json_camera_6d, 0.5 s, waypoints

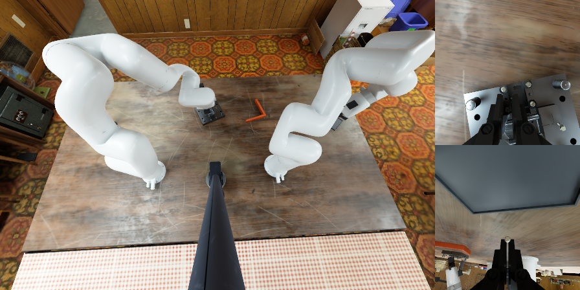R 647 -163 822, -55 46 69, 45 87 -21, 2. L -77 -236 877, -11 -11 99, 97 -22 8, 12. Camera 782, 0 -36 -93
{"right": {"position": [0.647, -0.163, 0.822], "rotation": [0.701, -0.195, 0.686, 0.451, 0.866, -0.214], "gripper": 0.002}, "left": {"position": [-0.077, -0.236, 0.877], "rotation": [-0.204, -0.969, -0.135, 0.973, -0.217, 0.083], "gripper": 0.012}}

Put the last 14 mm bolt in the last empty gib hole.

{"right": {"position": [0.538, -0.188, 0.817], "rotation": [0.332, -0.633, 0.699, 0.724, 0.646, 0.241], "gripper": 0.000}, "left": {"position": [-0.074, -0.242, 0.859], "rotation": [-0.157, -0.980, -0.119, 0.982, -0.168, 0.085], "gripper": 0.015}}
